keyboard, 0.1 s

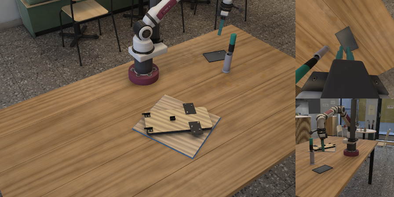R 411 879 1601, -10 99 -5, 28 8 96, 11. Camera 1045, 0 65 76, 100 0 0

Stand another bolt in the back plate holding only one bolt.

> d5 f20 w7 i1 q1
